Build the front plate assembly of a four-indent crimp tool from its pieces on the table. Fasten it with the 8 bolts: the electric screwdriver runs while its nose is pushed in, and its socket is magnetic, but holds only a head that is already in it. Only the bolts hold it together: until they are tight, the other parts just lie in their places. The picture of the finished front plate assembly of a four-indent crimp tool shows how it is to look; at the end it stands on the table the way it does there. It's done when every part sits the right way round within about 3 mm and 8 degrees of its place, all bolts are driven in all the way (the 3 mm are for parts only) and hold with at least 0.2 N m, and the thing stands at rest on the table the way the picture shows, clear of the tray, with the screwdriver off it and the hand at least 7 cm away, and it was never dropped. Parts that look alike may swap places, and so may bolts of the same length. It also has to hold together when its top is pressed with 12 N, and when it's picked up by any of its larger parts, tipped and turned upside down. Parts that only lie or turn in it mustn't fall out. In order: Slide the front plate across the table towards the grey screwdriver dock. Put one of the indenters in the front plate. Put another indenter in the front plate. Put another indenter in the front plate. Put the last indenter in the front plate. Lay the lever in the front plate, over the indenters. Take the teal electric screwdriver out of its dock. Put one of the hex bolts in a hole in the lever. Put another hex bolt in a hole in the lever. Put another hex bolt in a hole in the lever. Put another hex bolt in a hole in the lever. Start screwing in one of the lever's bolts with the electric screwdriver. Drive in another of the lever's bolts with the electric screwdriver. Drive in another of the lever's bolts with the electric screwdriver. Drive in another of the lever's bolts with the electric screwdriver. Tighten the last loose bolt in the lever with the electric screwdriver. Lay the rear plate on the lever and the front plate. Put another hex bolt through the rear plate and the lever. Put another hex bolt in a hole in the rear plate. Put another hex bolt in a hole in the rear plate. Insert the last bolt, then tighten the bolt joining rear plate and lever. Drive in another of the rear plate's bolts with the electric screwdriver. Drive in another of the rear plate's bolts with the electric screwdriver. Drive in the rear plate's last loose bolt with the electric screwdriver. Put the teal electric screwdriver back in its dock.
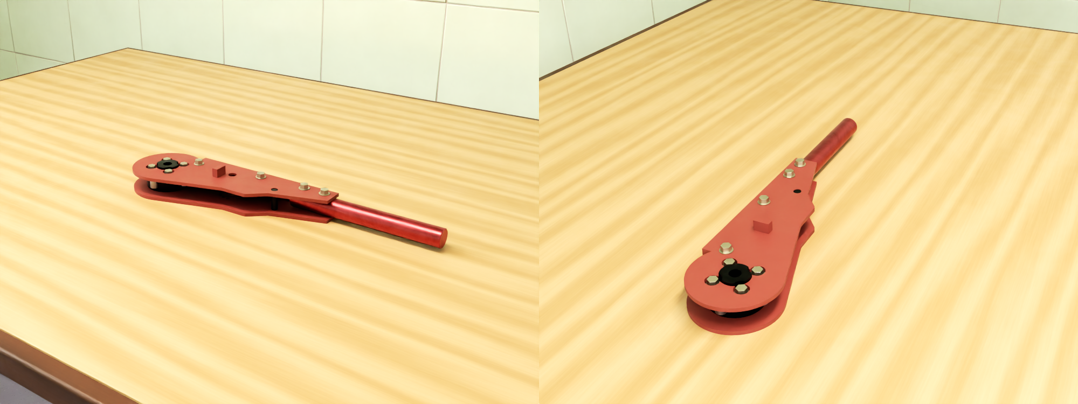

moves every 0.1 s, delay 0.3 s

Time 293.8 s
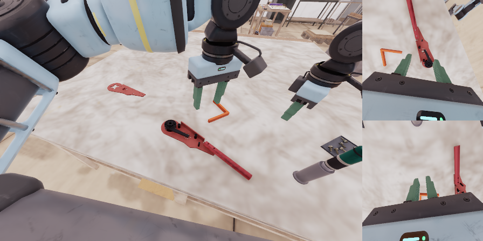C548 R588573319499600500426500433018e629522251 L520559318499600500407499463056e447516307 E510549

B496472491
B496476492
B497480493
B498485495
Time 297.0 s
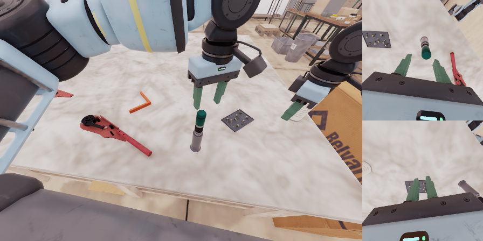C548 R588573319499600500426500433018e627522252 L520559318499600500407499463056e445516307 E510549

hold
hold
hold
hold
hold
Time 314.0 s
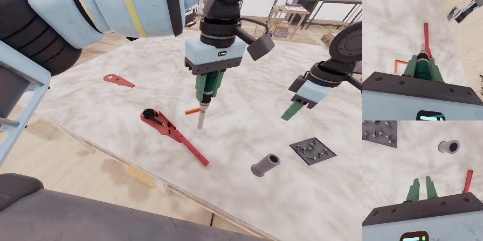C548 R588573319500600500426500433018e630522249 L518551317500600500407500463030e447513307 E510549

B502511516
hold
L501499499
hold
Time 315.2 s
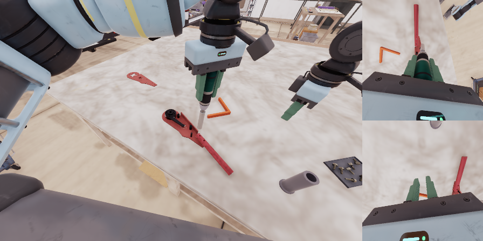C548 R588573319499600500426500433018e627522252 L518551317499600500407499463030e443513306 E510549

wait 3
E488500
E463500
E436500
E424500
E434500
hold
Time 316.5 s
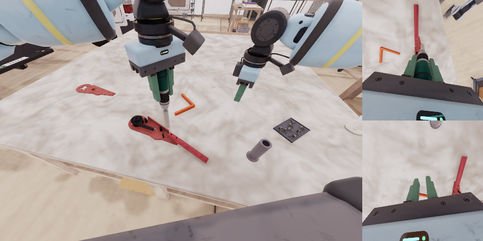C548 R554573343499600500453500412018e613522293 L488551317499600500425499434030e422513283 E491549

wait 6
R502501500500501500500
R510504501501504500500
R521508502501509500500
R534512503502513500500
R542515504503516500500
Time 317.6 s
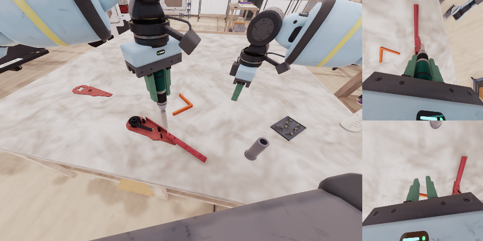C548 R553573343499600500453500412018e613522294 L488551317500600500425499433030e421513282 E490549

R546515504503518500500e525509480
R546515505503519500500
R547516505503519500500
R548518505502519500500
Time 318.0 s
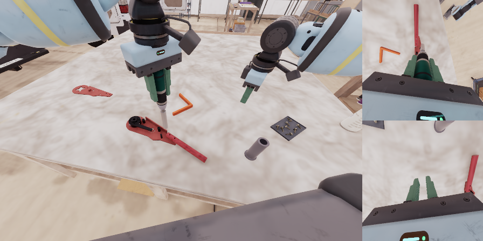C548 R566578345500600503438502421018e621526289 L488551317500600500425500433030e421513282 E490549

R547517505503519501500
R547518505503519501504
R547517506504519501500
R547516506504518501500
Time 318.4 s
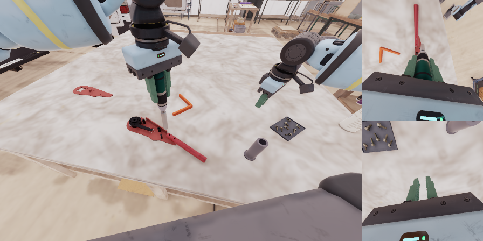C548 R589587348501600507417505445018e632533278 L487553318500600500425500433030e421514282 E490549

R547516506503518501497
R547516507503519502500e507504489
R547516506504519502500
R547516505504519502500
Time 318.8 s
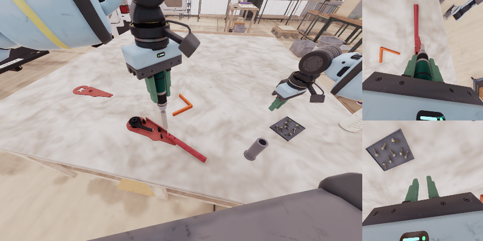C548 R607594350501599512406505467022e636536272 L487553318500600500425500433030e421514282 E490549

R547517505503518502500
R544517505503517502500
R533520504503514502500
R522523503502509501500
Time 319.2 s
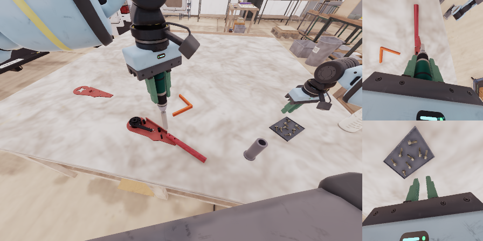C548 R630602353502599516400502499019e639540268 L487553318500600500425500433030e421514283 E490549

R510522501501504500500
R502518500
R500510500
R500504500
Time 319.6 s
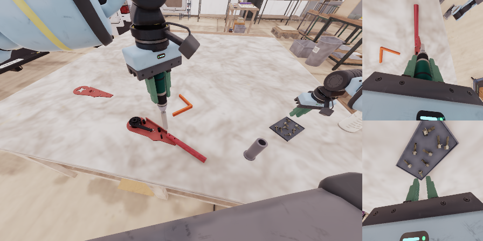C548 R642610354503598519401500516019e639542268 L487553318500600500425500433030e421514283 E490549

hold
hold
hold
hold
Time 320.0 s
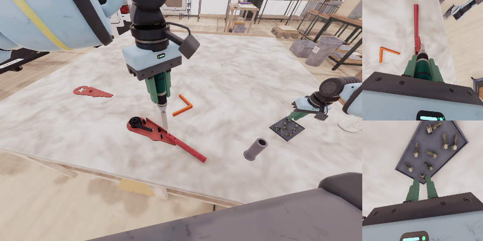C548 R643615354503598519401500517019e639544269 L487553318500600500425499433030e421514282 E490549

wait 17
R499502499500498500500
R499506499501494500500
R500508499501493500500
R501508500500495500500
R500508500
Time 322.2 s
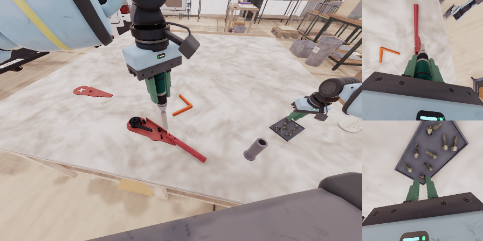C548 R643616354503598519401500515019e639544269 L487553318500600500425499433030e421514282 E490549

R499507501
R500505500
R500502500
hold
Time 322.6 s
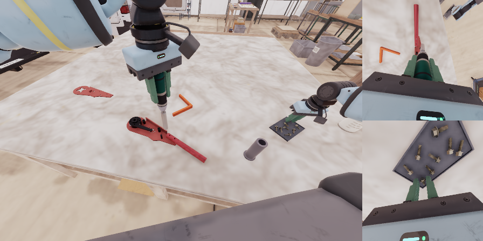C548 R643620354501598520400500509019e639545269 L487553318500600500425499433030e421514282 E490549

hold
hold
hold
R500500500500500500481
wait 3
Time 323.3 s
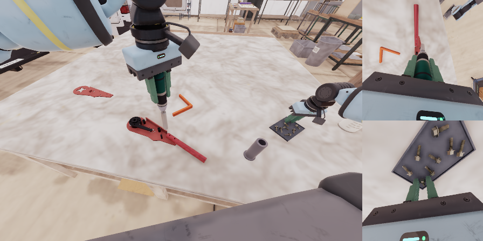C548 R643620354502598520400500509018e638545269 L487553318500600500425499433030e421514282 E490549

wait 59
R500493500 L493500500500499500500
R499482500 L483501500500497500500
R494470500500500501500 L470503499500494500500
R488462500500501502500 L461504498500492500500
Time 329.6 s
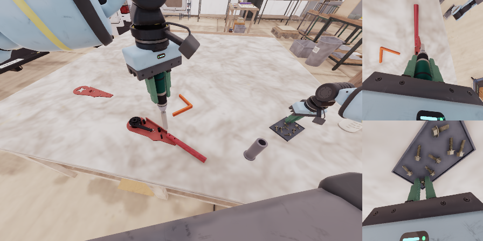C548 R643620354502598520400500509014e638545269 L487553318499600500426499433030e421514282 E490549

R475469500499505505500 L456504498500491500500
R460484500499509509500 L454503498500491500500e464504483
R451495501498510511500e498497504 L453503498499491500500
R449499500498510512500 L453502497499490500500
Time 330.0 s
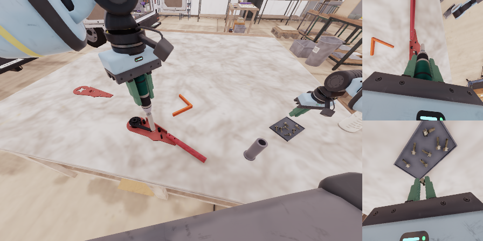C548 R639607354500598520401497510014e640543267 L474555317500600500432500426030e411516280 E490549

R448499500498510512500 L453502497500490500500
R449500498497510511500 L452503498500491500500e470505478
R449500498497510511500 L452503498500491500500
R449501498497510511500 L453503498500492501500
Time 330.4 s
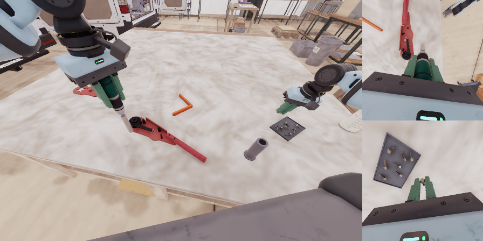C548 R618604354487597518405482525014e639541268 L453556316500600499444499417030e395517272 E490549

R449501498496510511500 L454504498500497501500
R449499498496510511500e492499512 L453503499500504500500e479506478
R449499498496510512500 L453503498500508500500
R447498498495509512500 L452503497500510500500
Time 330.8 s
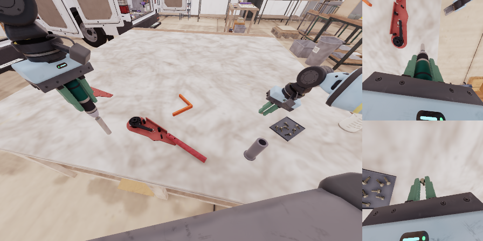C548 R596604354474595517414469541014e637542272 L433558315500600499454499411030e383521262 E490549

R448499498494509511500 L453504497500510500500
R448497499494509511500e488501516 L452503498500509500500
R449498499494509510500 L452504498500509501500e488504481
R450498500494509510500 L452504497500510501500
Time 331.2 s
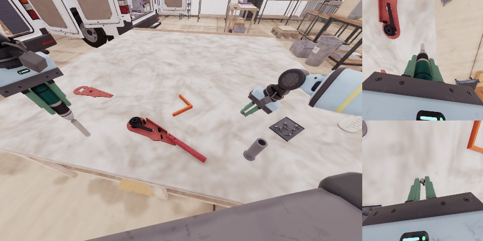C548 R573605353460591515427459555014e633543278 L412560315500600499443500418030e374525253 E490549

R450498500494509511500 L455503498500509500500
R450502499493509511500 L458507497500508500500
R449498500493508511500 L466503498500507501500
R449497500492508510500 L475502498500505501500
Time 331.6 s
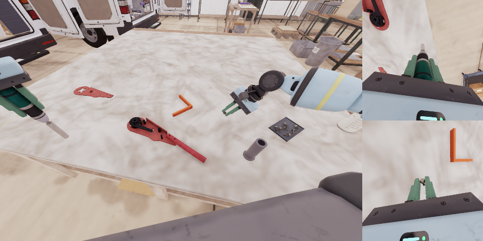C548 R551604353449585513442455568014e627543285 L391563314500600499432500426030e368528244 E490549

R449497500492508510500 L487501499500503500500
R449499498492507510500 L495500499
R449499498492507510500e476506517
R450498499491507510500 Le500497499
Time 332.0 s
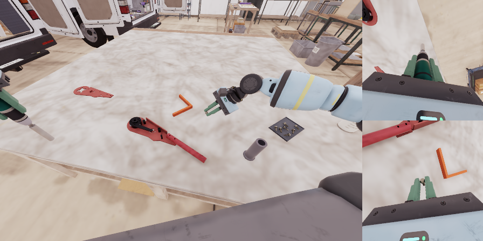C548 R529603353437577510459456580014e619546293 L378565313500600499426499433030e366530240 E490549

R450498499490507510500
R449497500491507510500
R449501498490506510500
R449497499490506510500
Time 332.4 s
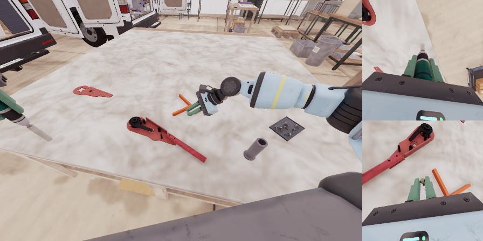C548 R507603353427568508474462589014e607549301 L377564313500600499426500433030e366531240 E490549

R449498498490506510500
R449498497490506510500
R450499497489505509500e464514507
R451500499489505509500
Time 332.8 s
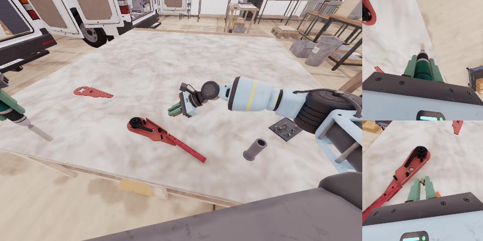C548 R484603352419558505487474596014e593555306 L377565313500600499426499433030e366530240 E490549

R453499500489504509500
R455498500489504509500
R467504499492503506500
R483511499497502503500
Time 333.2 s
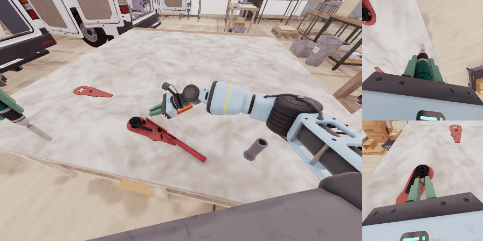C548 R463601351412547502497489599014e577561309 L377564313500600499426500433030e366530240 E490549

R495511500
hold
hold
hold
